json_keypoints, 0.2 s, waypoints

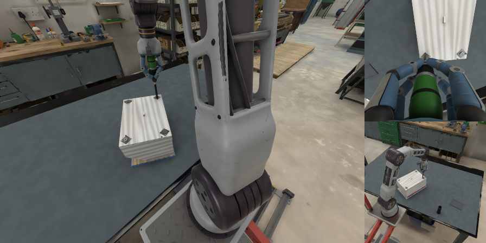R 812 -128 303, 1 1 -100, 49 87 2, 4, tips 19 -10 145, 18 10 145, -18 12 145, -18 -12 145. Base. Camera 292 138 570, 53 -45 -72, -65 -76 0
{"arm": {"points": [810.6, -129.7, 423.4, 805.9, -138.7, 303.2, 817.8, -117.6, 303.6], "thumb": [18.5, -9.8, 145.0], "index": [18.4, 10.4, 145.0], "middle": [-18.4, 11.8, 145.1], "ring": [-18.4, -11.5, 144.8]}, "base": [0.0, 0.0, 0.000]}

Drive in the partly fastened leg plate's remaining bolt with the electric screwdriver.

{"arm": {"points": [811.5, -131.5, 423.4, 807.1, -138.2, 303.2, 816.9, -120.7, 303.5], "thumb": [15.5, 16.0, 129.1], "index": [23.4, -25.6, 119.9], "middle": [-13.4, -26.1, 119.2], "ring": [-13.4, 26.5, 118.8]}, "base": [0.1, -0.2, 0.000]}
